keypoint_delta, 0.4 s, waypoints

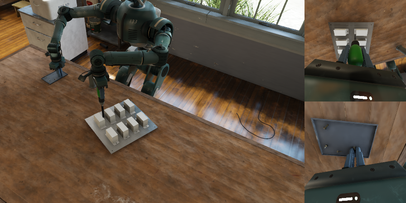R -575 1076 1380, 0 100 0, 33 0 95, 7. L -208 832 929, 0 100 0, -42 0 91, 35. Base. Camera 1091, 4 68 73, 100 -5 0

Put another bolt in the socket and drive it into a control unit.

R500500500498500496501500504 L434471616514499470485500533 B500500500
